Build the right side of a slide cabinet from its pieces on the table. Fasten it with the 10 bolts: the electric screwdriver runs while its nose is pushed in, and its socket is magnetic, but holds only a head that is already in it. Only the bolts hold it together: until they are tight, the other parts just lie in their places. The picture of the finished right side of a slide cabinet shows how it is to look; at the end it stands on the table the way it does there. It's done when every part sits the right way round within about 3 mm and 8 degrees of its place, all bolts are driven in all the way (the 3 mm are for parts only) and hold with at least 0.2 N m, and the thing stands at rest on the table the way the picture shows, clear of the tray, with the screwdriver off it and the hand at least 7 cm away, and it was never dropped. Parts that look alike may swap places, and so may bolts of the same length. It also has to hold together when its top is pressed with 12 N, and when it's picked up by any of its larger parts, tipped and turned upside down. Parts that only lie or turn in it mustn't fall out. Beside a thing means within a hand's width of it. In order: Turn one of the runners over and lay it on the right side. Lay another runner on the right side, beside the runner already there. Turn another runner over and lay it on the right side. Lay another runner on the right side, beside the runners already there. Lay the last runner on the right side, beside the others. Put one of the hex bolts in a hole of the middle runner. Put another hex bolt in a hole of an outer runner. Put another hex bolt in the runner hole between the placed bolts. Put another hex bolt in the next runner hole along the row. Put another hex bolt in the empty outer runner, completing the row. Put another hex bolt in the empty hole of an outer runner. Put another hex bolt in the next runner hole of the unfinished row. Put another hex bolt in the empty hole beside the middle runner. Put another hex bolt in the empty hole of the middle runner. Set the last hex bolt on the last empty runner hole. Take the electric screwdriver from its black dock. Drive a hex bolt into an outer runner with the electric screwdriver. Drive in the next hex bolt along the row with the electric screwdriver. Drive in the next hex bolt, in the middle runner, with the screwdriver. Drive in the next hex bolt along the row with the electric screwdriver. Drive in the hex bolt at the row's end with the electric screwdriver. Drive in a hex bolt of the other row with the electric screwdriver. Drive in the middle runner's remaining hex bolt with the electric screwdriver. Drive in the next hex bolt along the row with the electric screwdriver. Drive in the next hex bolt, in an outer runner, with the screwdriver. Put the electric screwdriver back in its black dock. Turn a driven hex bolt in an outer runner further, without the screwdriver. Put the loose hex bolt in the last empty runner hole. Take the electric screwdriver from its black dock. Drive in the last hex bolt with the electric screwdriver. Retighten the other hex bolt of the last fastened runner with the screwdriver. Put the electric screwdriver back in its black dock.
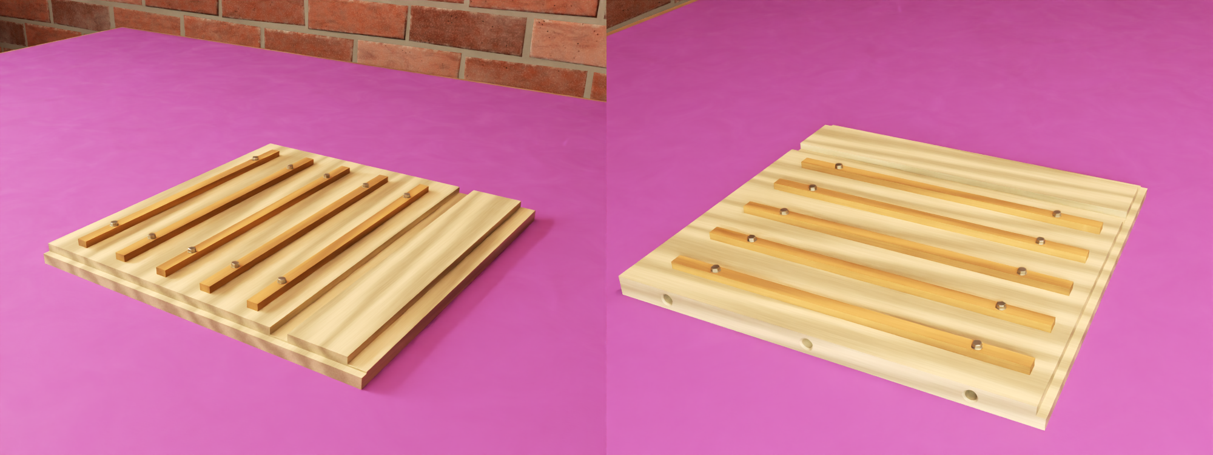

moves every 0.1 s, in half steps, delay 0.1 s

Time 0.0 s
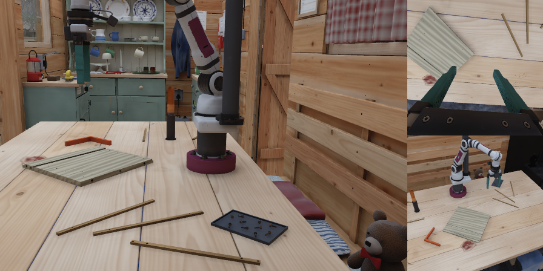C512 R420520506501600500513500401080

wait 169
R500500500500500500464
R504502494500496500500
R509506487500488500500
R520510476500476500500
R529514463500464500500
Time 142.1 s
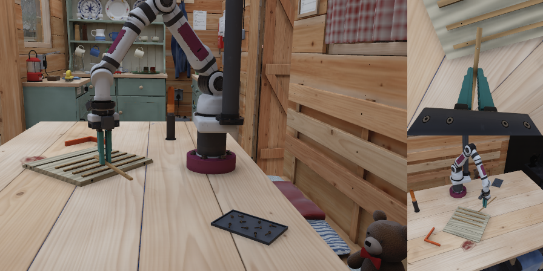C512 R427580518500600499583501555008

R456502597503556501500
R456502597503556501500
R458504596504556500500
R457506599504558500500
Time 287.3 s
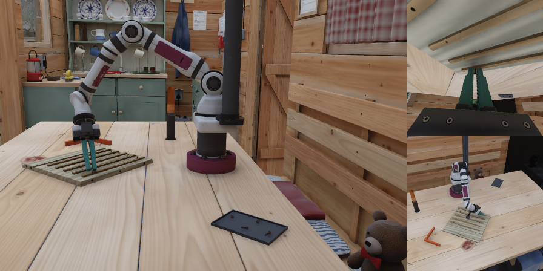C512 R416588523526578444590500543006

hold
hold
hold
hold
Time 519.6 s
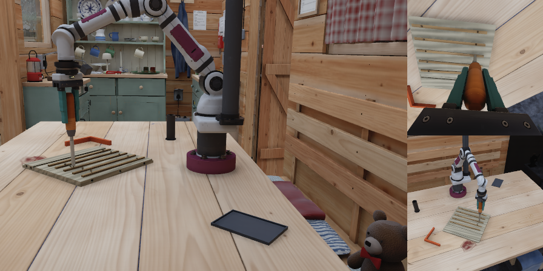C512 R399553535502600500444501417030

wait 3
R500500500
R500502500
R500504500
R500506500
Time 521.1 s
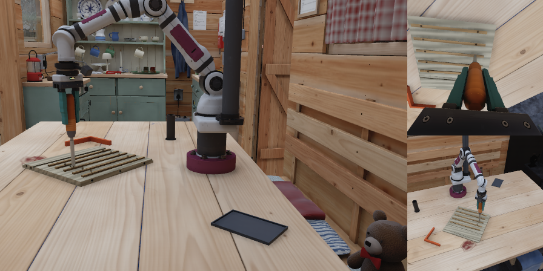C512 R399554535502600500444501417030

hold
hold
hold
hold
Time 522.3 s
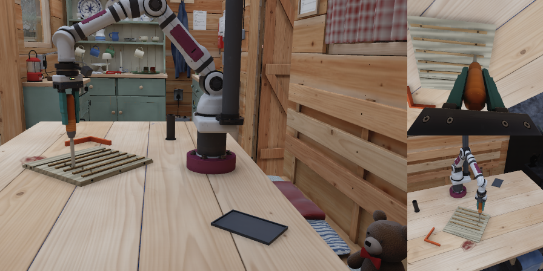C512 R399554535502600500444501417030

hold
R501506502
hold
hold
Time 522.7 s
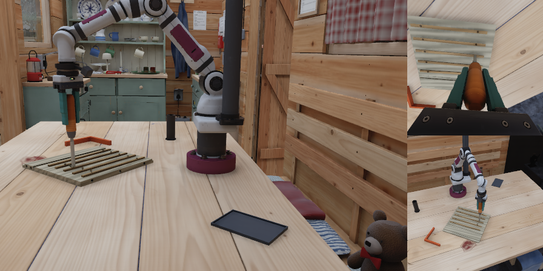C512 R399554535502600500444501417030

R500506500
hold
hold
hold
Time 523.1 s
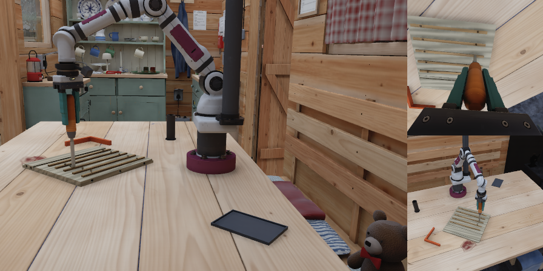C512 R399554535502600500444501417030

hold
hold
R500506500
hold
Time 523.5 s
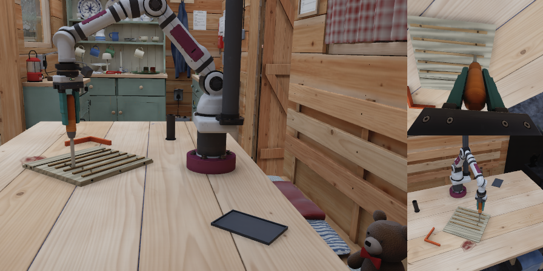C512 R399554535502600500444501417030

hold
R500506500
hold
hold
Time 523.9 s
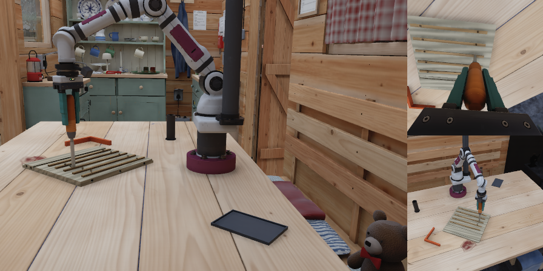C512 R399554535502600500444501417030

hold
hold
hold
R501506502
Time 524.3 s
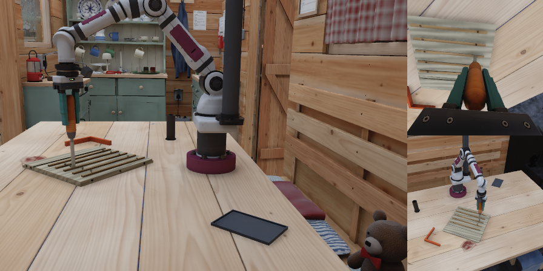C512 R399555535502600500444501417030

hold
hold
hold
hold
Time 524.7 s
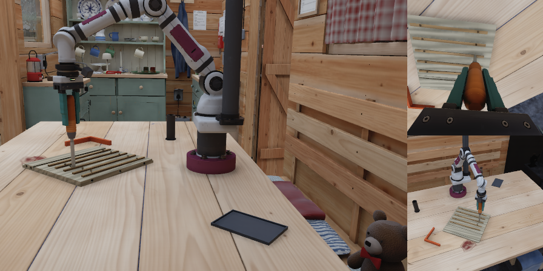C512 R399555535502600499445501417030

R500506500
hold
hold
hold
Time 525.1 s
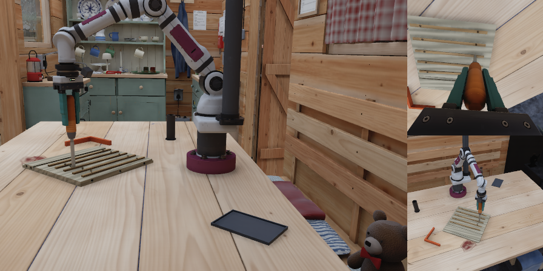C512 R399555535502600500444501417030

R501506502
R501504502
R503500501
R503496501
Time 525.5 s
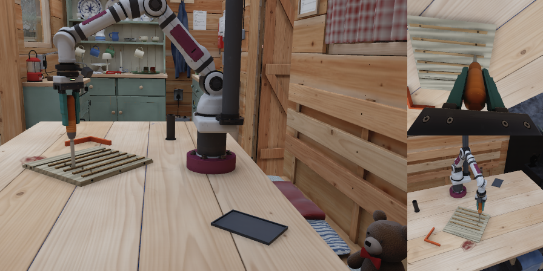C512 R399555535502600499444500417030

R502496499
R500496500
R500494500
R500492500
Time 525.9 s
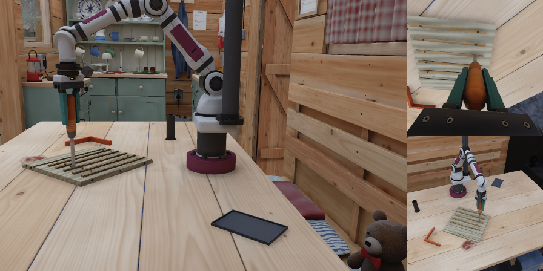C512 R399554535501600500444500417030

R500492500
R500492500
R500492500
R499490498
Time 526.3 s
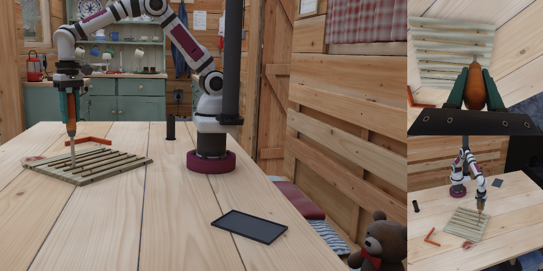C512 R399553535502600500444501417030

R503488497
R507484492
R518486487
R527488481
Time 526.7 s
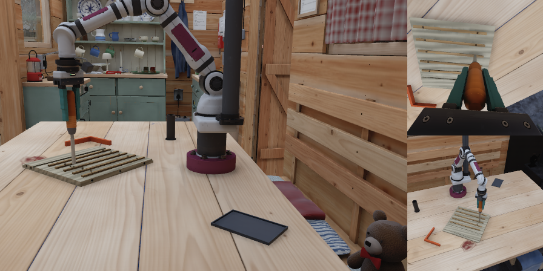C512 R400551534502600500444501417030

R530492480
R525494482
R517496488500500500500
R508498494
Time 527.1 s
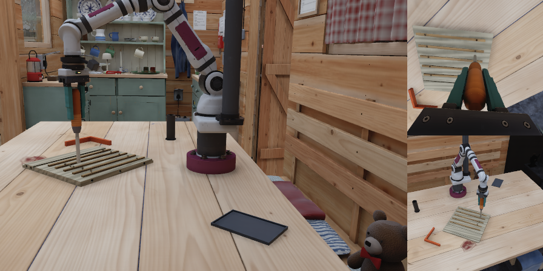C512 R405549530502600500444501417030

hold
hold
hold
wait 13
R504502498
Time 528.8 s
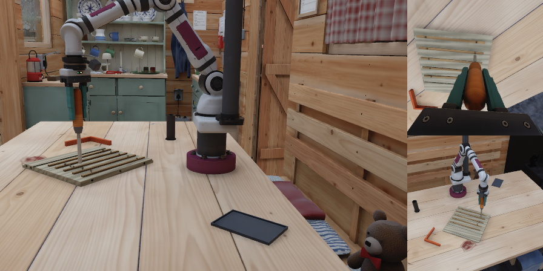C512 R406549529502600500444501417030

R507504497
R509506496
R508506494
R506506495
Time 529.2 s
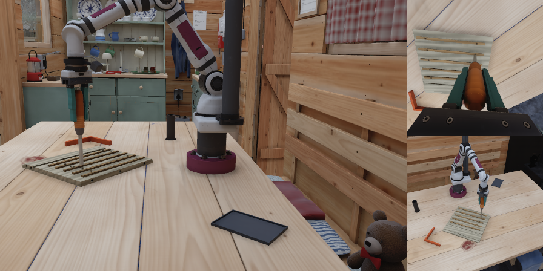C512 R408550529501600500444501417030

R504504498
R503504501
R500504500
R500502500
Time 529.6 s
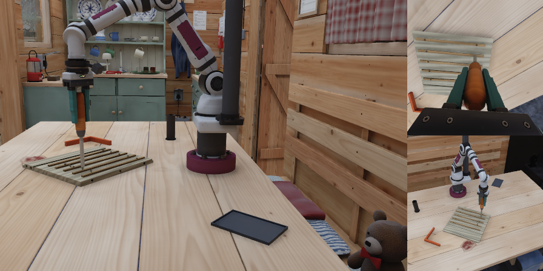C512 R408552528502600500444501417030

R500502500
R500502500
R500504500
R500504500
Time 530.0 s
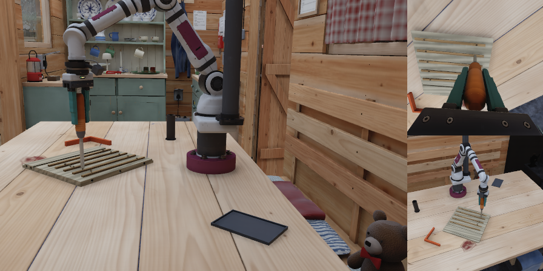C512 R408552528501600500444501417030

R500504500
R500504500
R500506500
hold
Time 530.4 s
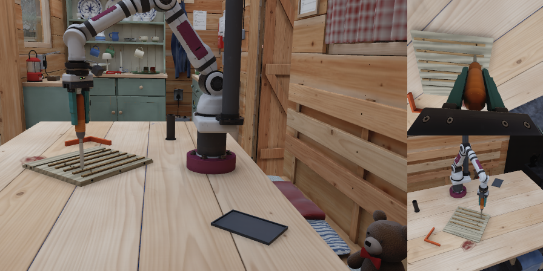C512 R408553528501600500444501417030

hold
hold
R500502500
R500500500
R501498502
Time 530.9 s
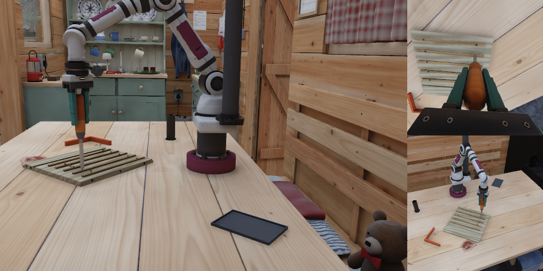C512 R408553528501600500444501417030

hold
hold
R500500500
hold
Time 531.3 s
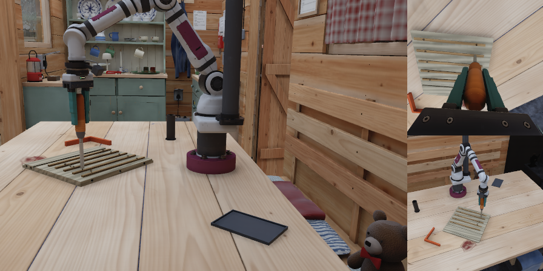C512 R408553529501600500444500417030

hold
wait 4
R500502500
R500504500
R500506500
